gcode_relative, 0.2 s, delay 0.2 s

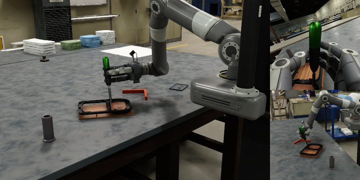R 666 138 156, 35 94 -1, 87 -33 -36, 24, tips 0 -26 175, 30 21 178, 0 22 178, -30 22 178. Base. Camera -533 1065 542, 70 -64 -30, -68 -73 -1

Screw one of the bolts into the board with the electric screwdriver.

G91 G1 X1.6 Y-4.6 Z7.0 A-0.4 B0.7 C0.2 S9.3
